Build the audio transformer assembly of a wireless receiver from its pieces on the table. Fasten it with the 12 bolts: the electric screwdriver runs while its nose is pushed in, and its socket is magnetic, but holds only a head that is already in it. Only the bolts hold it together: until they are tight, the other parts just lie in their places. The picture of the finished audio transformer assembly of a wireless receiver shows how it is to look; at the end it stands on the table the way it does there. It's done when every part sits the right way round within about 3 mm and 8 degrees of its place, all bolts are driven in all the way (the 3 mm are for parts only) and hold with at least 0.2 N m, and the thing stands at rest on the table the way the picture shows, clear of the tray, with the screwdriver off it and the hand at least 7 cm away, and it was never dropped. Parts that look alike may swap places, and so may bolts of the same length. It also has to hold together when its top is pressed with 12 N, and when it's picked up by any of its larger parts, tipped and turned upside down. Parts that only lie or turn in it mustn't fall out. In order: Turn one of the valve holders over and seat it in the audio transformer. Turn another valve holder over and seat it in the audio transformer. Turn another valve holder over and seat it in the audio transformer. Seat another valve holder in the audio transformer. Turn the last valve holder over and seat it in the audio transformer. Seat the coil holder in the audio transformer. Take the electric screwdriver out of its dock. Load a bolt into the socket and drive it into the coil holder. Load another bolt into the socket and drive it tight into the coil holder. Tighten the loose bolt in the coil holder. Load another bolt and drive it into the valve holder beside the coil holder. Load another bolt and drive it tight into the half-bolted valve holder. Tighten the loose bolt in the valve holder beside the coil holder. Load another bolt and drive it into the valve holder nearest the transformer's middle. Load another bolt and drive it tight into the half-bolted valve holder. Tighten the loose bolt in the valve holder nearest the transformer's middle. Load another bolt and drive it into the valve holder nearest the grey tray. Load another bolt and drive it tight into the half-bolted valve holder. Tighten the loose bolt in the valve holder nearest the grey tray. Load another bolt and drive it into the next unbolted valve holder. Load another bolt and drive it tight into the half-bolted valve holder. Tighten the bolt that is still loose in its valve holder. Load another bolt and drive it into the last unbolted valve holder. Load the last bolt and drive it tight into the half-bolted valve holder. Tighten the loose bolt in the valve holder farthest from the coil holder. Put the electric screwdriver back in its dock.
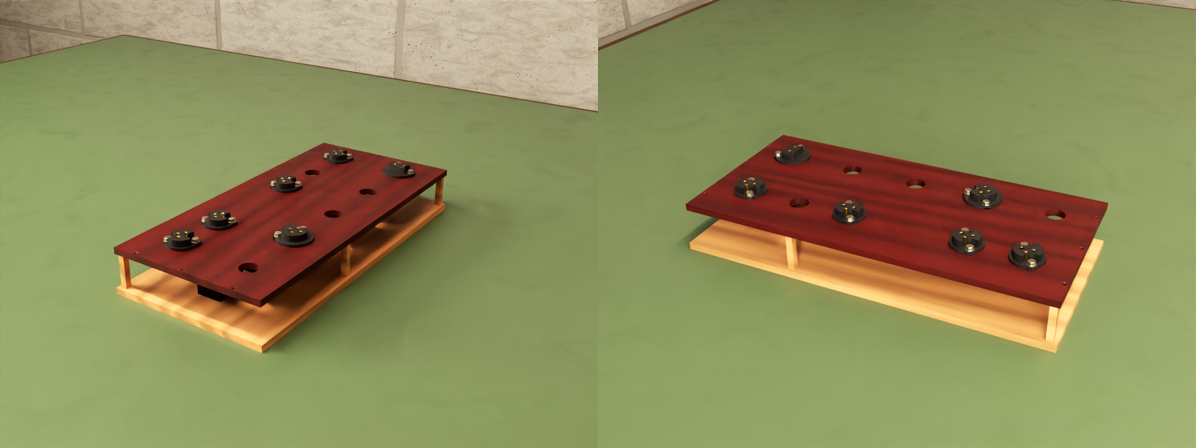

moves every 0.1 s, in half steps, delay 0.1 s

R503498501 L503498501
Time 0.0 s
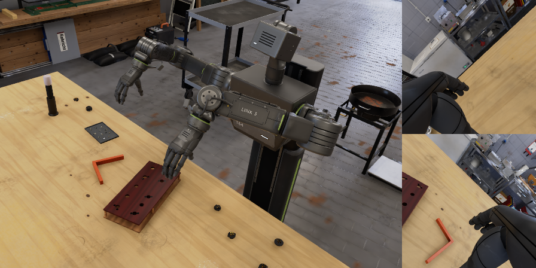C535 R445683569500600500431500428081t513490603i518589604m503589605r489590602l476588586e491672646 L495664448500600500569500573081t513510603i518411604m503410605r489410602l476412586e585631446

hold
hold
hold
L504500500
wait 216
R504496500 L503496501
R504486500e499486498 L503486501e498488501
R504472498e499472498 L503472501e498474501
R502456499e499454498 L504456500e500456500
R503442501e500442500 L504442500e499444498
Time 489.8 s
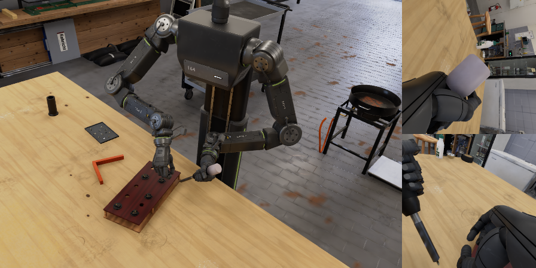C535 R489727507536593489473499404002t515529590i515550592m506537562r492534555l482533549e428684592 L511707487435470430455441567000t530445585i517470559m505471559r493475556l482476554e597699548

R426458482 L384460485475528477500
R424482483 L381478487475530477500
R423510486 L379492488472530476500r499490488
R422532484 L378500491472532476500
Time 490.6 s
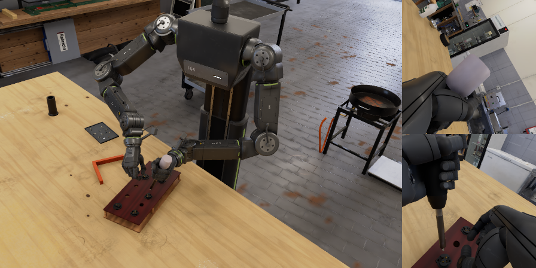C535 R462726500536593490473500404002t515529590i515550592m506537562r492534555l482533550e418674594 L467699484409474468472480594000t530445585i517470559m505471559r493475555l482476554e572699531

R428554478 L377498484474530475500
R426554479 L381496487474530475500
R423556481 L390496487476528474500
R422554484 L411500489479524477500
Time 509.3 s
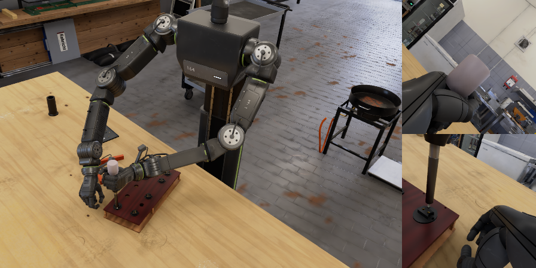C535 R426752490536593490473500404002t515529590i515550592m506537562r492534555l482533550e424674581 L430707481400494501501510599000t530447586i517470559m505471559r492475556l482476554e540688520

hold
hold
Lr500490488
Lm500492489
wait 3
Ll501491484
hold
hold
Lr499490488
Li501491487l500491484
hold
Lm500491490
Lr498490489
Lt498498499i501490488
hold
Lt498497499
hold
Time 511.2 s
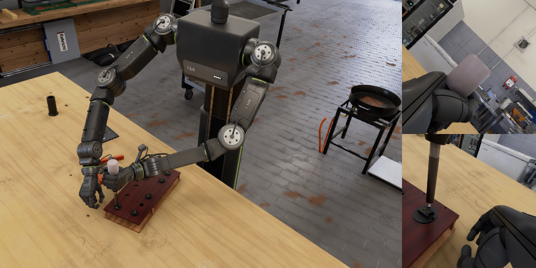C535 R426752490536593490473500404002t515529590i515550592m506537562r492534555l482533550e424674581 L430707482400493501501511599000t530447586i516470559m505471559r492475556l482476554e540688520

Lt498497498
L504500503l499492484
Lt498496498
L504502503
Lr499490488
Lt498496498l500491484
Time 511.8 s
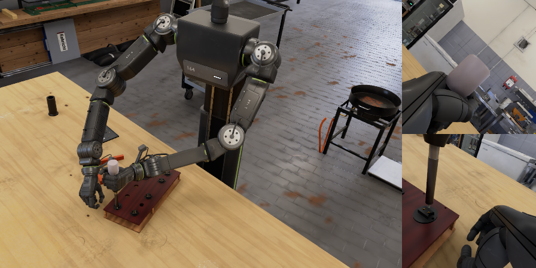C535 R426752490536593490473500404002t515529590i515550592m506537562r492534555l482533550e424674581 L430707482400493501501511599000t529446586i516470559m505471559r492475556l482476554e540688520

L504498503
L503498501t498496497
Lr500490488
hold
L503498501
Ll500491484
L504498503t498496498i502491488
Lm499491489
L505498502
L504498500t499498499
Lt499499499r499491488
L502500499t500499500
L501500502
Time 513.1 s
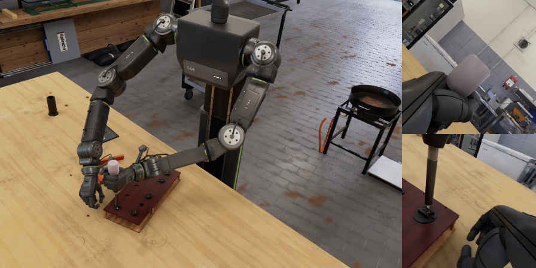C535 R426752490536593490473500404002t515529590i515550592m506537562r492534555l482533550e424674581 L430708482400493501501511599000t530446586i517470559m504471559r493475556l482476554e541688520

L501500502
Ll501491484
Lm500491490
Lr498490488
hold
Ll500491484
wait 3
Lr499490488
hold
L503496501m500491489
L503492501
hold
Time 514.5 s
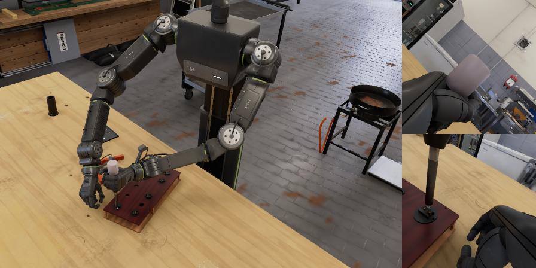C535 R426752490536593490473500404002t515529590i515550592m506537562r492534555l482533550e424674581 L430708482400494501501511599000t530447587i517470559m504471559r492475555l482476554e540688520

Ll499492484
hold
hold
hold
Lt498498498l500491484
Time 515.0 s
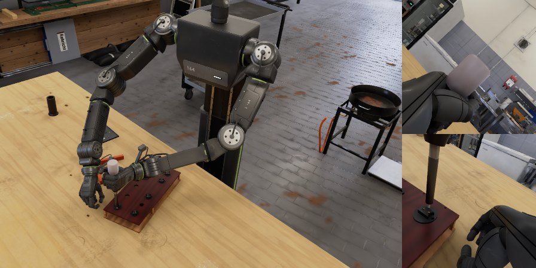C535 R426752490536593490473500404002t515529590i515550592m506537562r492534555l482533550e424674581 L430707482400493501501511599000t530447587i517470559m505471559r492475555l482476554e540688520

Lt498497498
hold
Lt499498499r500490488
hold
hold
Lm501491489
hold
Ll500491484
hold
Li501491487r499490489
Lm499491490
hold
hold
Lt498498499r498490488
hold
Lt498497499
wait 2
Lt498496498l501491484
L503498501i501490488
L504498498r499490488
Lt498496497
L504498500
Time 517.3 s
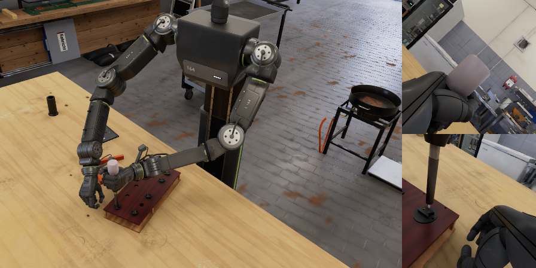C535 R426752490536593490473500404002t515529590i515550592m506537562r492534555l482533550e424674581 L430707482400493501501511599000t529446586i516470559m504471559r492475556l482476554e540688520

Lt498496497l500491484
L504500503
hold
Lt498496498
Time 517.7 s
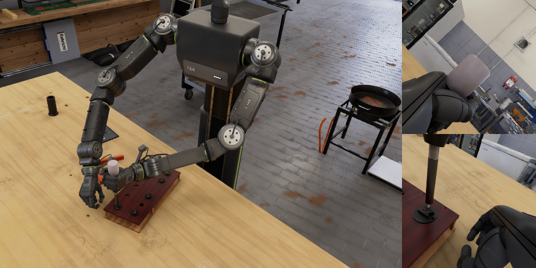C535 R426752490536593490473500404002t515529590i515550592m506537562r492534555l482533550e424674581 L430707482400493501501511599000t529446585i516470559m504471559r492475556l482476554e540688520

L501498502r500490488
Li502491487
L503496501
hold
L504498503t499498499
Lt500499499
L501498502m501492489l499492484
L501498502t499499499
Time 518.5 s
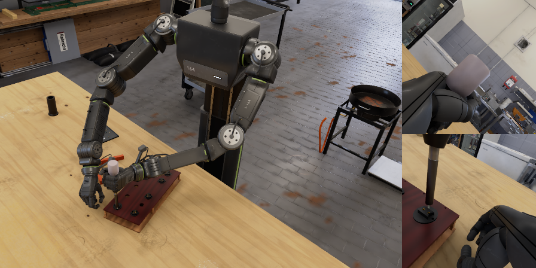C535 R426752490536593490473500404002t515529590i515550592m506537562r492534555l482533550e424674581 L430708482400493501501511599000t529446586i517470559m504471559r493475556l482476554e540688520

L502500499r499490488
hold
Ll500491484
Lm500491489r498490488
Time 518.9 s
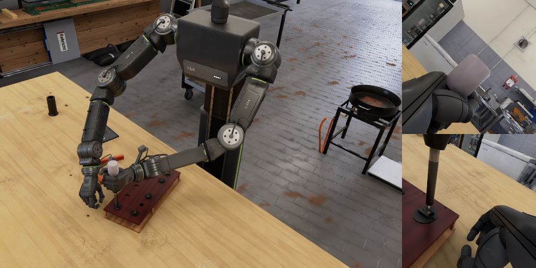C535 R426752490536593490473500404002t515529590i515550592m506537562r492534555l482533550e424674581 L430708482400494501501511599000t530447586i517470559m505471559r493475555l482476554e540688520

hold
Lm499491490
hold
Li501490488
hold
hold
Lt499498499
Lr499490488
Lt499497499
hold
Lt498497499
Lt498496499l501491484
Lr500490488
Lt498496498
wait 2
Lt498495497l500491484
Li502490488
Lt498495496
hold
Lt499497498m500491489r499490488
Lt500499500
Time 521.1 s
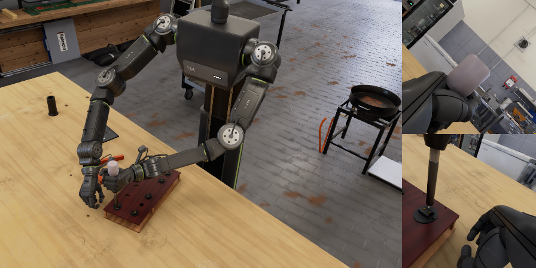C535 R426752490536593490473500404002t515529590i515550592m506537562r492534555l482533550e424674581 L430708481400493501501511599000t529446586i517470559m504471559r493475556l482476554e540688520

hold
L505500502
L505502502
L504506500t498498498r498490489
L501506502l499492484
L499506503
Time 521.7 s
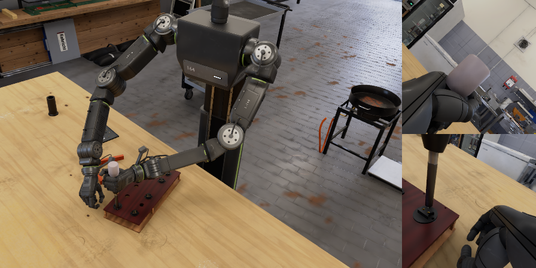C535 R426752490536593490473500404002t515529590i515550592m506537562r492534555l482533550e424674581 L430709481400493501501511599000t530447587i517470559m505471559r493475556l482476554e540688520

L499506503i502491488
Lt499498500
Ll500491484
hold
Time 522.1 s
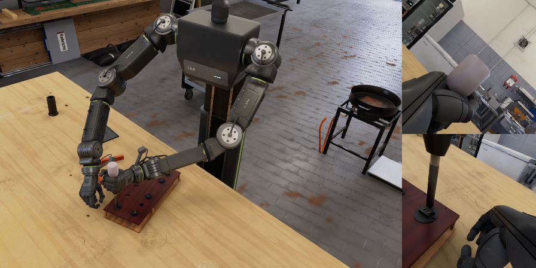C535 R426752490536593490473500404002t515529590i515550592m506537562r492534555l482533550e424674581 L430709482400494501501511599000t530447586i517470559m505471559r492475556l482476554e539687520

L504502503t499498499
Ll500491484
Li501491487r499490488
L502502504
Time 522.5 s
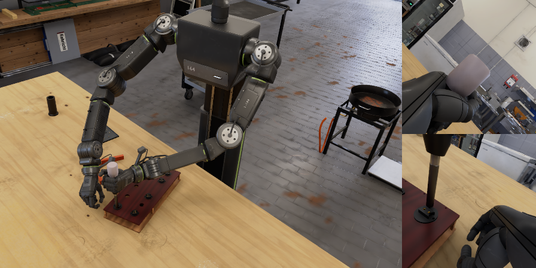C535 R426752490536593490473500404002t515529590i515550592m506537562r492534555l482533550e424674581 L429710482400495501501511599000t530447587i517470559m505471559r492475556l482476554e539687520

hold
hold
L503502501
hold
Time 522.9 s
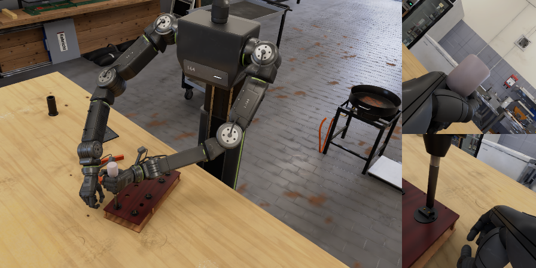C535 R426752490536593490473500404002t515529590i515550592m506537562r492534555l482533550e424674581 L429710482400495501501511599000t530447587i517470559m505471559r492475556l482476554e539687520

hold
hold
hold
hold
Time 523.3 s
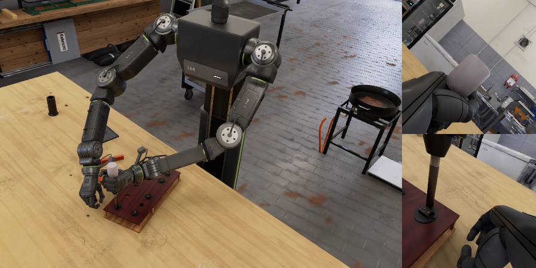C535 R426752490536593490473500404002t515529590i515550592m506537562r492534555l482533550e424674581 L429710481400495501501511599000t530447587i517470559m505471559r492475556l482476554e538687520

L504502503i501490488
Lr500490488
hold
hold
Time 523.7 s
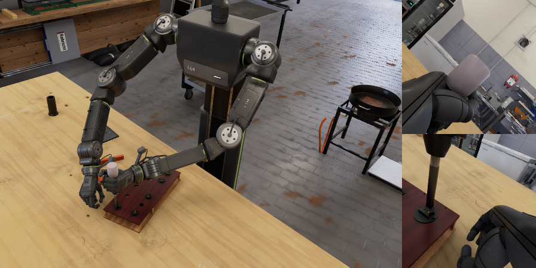C535 R426752490536593490473500404002t515529590i515550592m506537562r492534555l482533550e424674581 L429710481400495501501511599000t530447587i516470559m505471559r493475556l482476554e538687520

Lt498497498
hold
hold
Lt498497498r499491488
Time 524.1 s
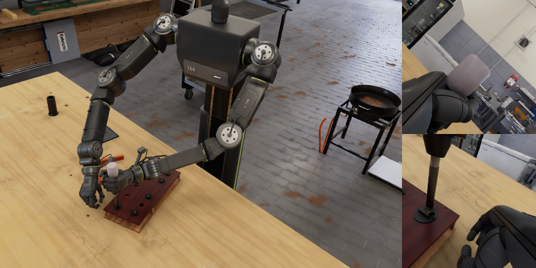C535 R426752490536593490473500404002t515529590i515550592m506537562r492534555l482533550e424674581 L429710481400495501501511599000t530447586i516470559m505471559r493475556l482476554e538687520

Lt498496498
hold
Lr498490488
hold
Lt498496497
L504502503
Lm500491490
Lt498496498
hold
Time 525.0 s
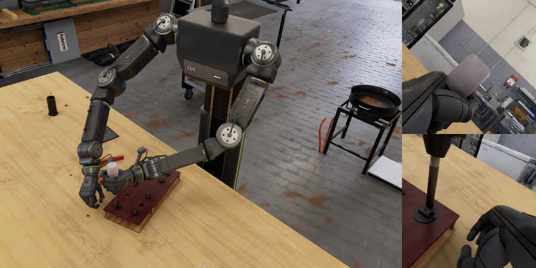C535 R426752490536593490473500404002t515529590i515550592m506537562r492534555l482533550e424674581 L429710481400495501501511599000t529446585i516470559m505471559r492475555l482476554e538687520

Lr499490488
Lt499495498
hold
L504502503
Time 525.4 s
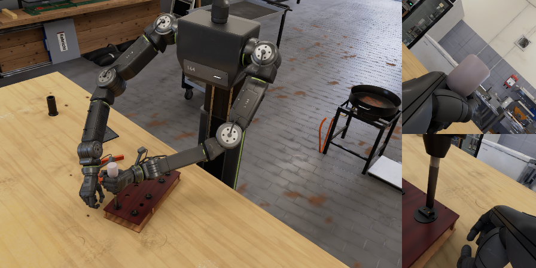C535 R426752490536593490473500404002t515529590i515550592m506537562r492534555l482533550e424674581 L429710481400495501501511599000t529446586i516470559m505471559r492475556l482476554e538687520

Lt498495497
Lt498495496i502491487
hold
hold
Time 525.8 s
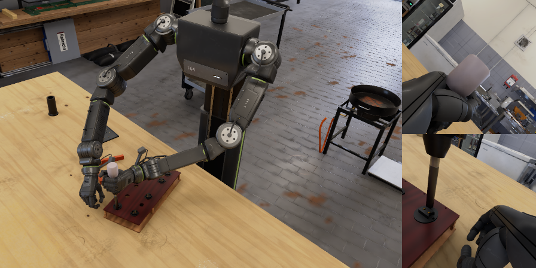C535 R426752490536593490473500404002t515529590i515550592m506537562r492534555l482533550e424674581 L429710482400495501501511599000t529446586i516470559m505471559r492475556l482476554e538687520

Lt499498499
Lt499499500
Lt500499500
Lt499499499
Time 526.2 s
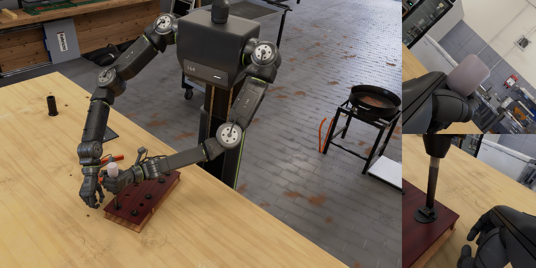C535 R426752490536593490473500404002t515529590i515550592m506537562r492534555l482533550e424674581 L429710482400495501501511599000t530447587i517470559m505471559r492475555l482476554e538687520

L504500503
L505498502r500490488
L505494502m500492489
L505494502
L505492502
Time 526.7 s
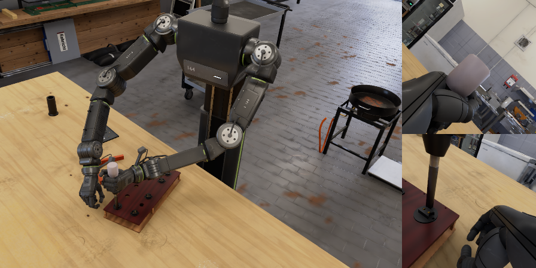C535 R426752490536593490473500404002t515529590i515550592m506537562r492534555l482533550e424674581 L430710481400495501501511599000t530447586i517470559m505471559r493475555l482476554e539687520

hold
L503490501r499490488
L503488501i501490488
hold
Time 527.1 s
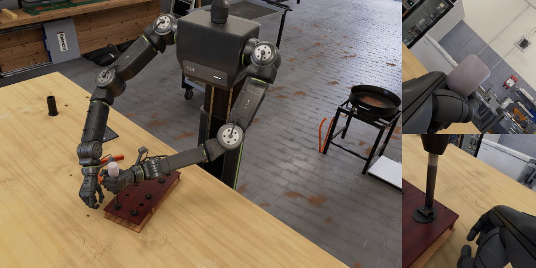C535 R426752490536593490473500404002t515529590i515550592m506537562r492534555l482533550e424674581 L430709481400493501501511599000t530447586i517470559m505471559r493475555l482476554e540688520

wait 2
Lt499497499r498490488
Lm500491490
Ll501491484
Lt498497498
Lt498496498
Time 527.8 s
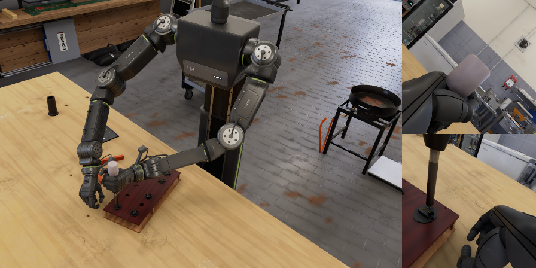C535 R426752490536593490473500404002t515529590i515550592m506537562r492534555l482533550e424674581 L430708481400493501501511599000t529446586i516470559m505471559r492475555l482475554e540688520

Ll500491484
hold
Lt498496498
L503488501
L501480502t498495497
L502474504r499490489
L504476503
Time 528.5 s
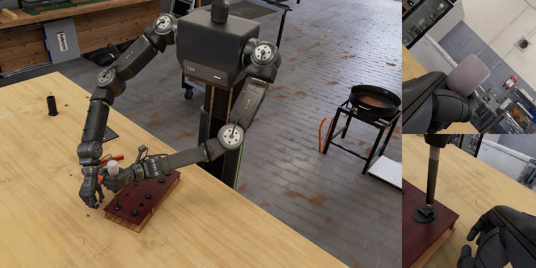C535 R426752490536593490473500404002t515529590i515550592m506537562r492534555l482533550e424674581 L430707481400493501501511599000t529446586i516470559m505471559r492475555l482476554e540688520

L504482503
Lt498495497m499491489
hold
hold
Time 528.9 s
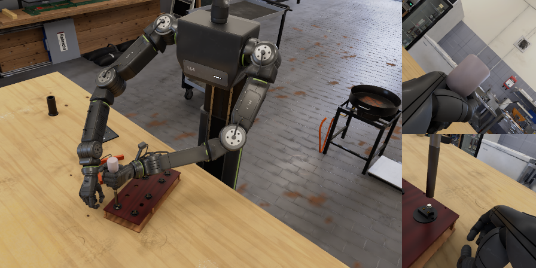C535 R426752490536593490473500404002t515529590i515550592m506537562r492534555l482533550e424674581 L430704482400494501501511599000t529446586i516470559m505471559r492475556l482476554e542688519

Lt498495496
Lr500490488l499491484
hold
Lt498495497
hold
Lm500491489
hold
Li502491487
Lr499491488
hold
Lt499498499l500491484
Lt500499500
Lm500491489
Lt499499500
Lr498490488
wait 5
Lr499490488
hold
Li501490487
hold
hold
Lt499498498
Lt499497498
Lr500490488
Li501490488m501491490
Lt498496498
hold
hold
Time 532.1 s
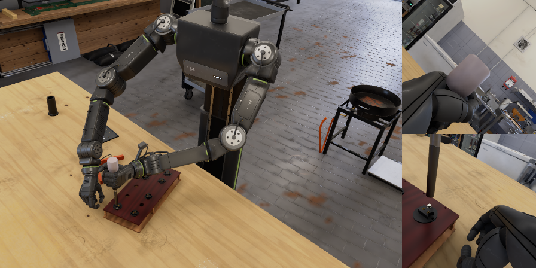C535 R426752490536593490473500404002t515529590i515550592m506537562r492534555l482533550e424674581 L430704482400493501501511599000t529446586i516470559m505471559r493475556l482476554e542688519

Lm500491490
Lr499490488
Lt498496498
Lm499491489
hold
Lt499495497
Lr498490488
Li502491487
hold
Lt498495497
Ll501491484
hold
Lt499498499
Lt499499499l500491484
Lr499490489
Lt499499499
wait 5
Lr500490488
Lm500491489
hold
Ll499491484
hold
hold
hold
Lr499490488
Li501490488
hold
Lr498491488
Lt499498499
Lt499497499
Ll500491484
hold
Lt499496498
hold
Lt498496498
hold
Lt498496497r500490488
hold
Lt498495497
hold
hold
hold
hold
Lt498495497
Lr499490488
Lm501491490
hold
hold
hold
Lt498495496i502491487
Lm499491489r498490488
hold
Lt499498499
Lt500499500
Ll501491484
Lt499499500
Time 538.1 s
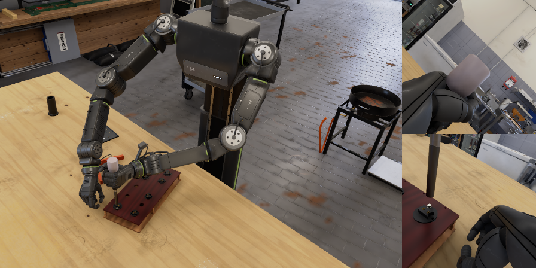C535 R426752490536593490473500404002t515529590i515550592m506537562r492534555l482533550e424674581 L430704482400493501501511599000t530447586i517470559m504471559r492475555l482476554e542688519

hold
Ll500491484
Lt499498499
Lr499490489
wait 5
Lr500490488
hold
hold
Ll499491484
hold
hold
Li501490488
Lr499491488
hold
hold
R503496505500502500500 L508496503500498500500r498490488
R500494518500504500500e481488512 L521496502504494503500t498497498
R499490537500508500500 L543496505508490507500
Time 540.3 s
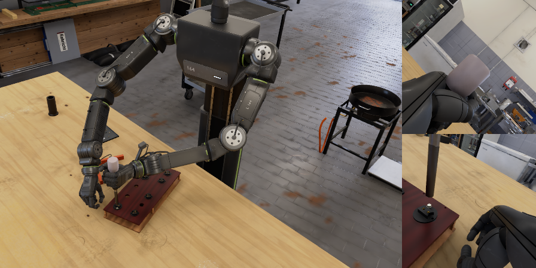C535 R426752491536593490473500404002t515529590i515550592m506537562r492534555l482533550e424674582 L430704482400493501500510599000t530447586i516470559m504471559r492475556l482476554e542688519

R494488564500516500500 L572496508515484512500t498496498
R495486586499520498500 L598490511520480517500
R497484598499524498500 L618488516523476519500r499490488l500491484e597536527
R498480605499526498500 L628486517525474523500m501491489
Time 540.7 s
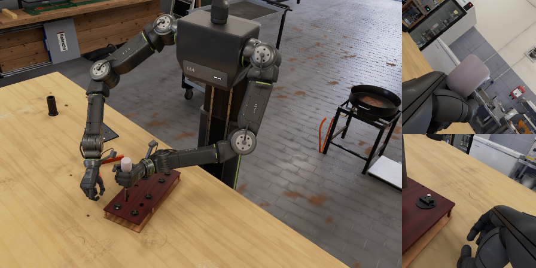C535 R424751501535593486464500407002t515529590i515550592m506537562r492534555l482533550e417671590 L442703482401487491490501600000t529446586i516470559m504471559r492475556l482476554e551694522

R497480607500526500500 L627486516526472525500t498496498
R492480607500528500500 L624488513526472525500
R491480606500528500500 L623492511526470525500
R490480604500528500500 L623492511526470525500t498495497
